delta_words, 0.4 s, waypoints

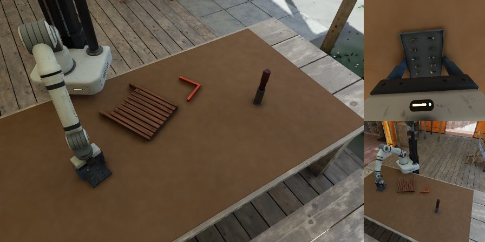R -380 1076 591, 0 100 0, 70 0 71, 96. Base. Camera 1849, 0 78 62, 100 -1 0

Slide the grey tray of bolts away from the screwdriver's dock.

R down 2 open 14 B500500500
